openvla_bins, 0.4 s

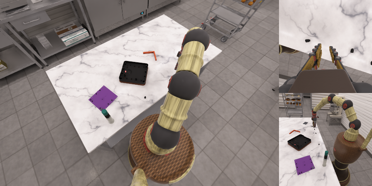R 366 -245 1134, 0 48 87, 47 -77 43, 30. Base. Camera 983, 0 -48 -88

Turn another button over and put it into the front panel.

164 135 157 128 118 110 59 128 128 128
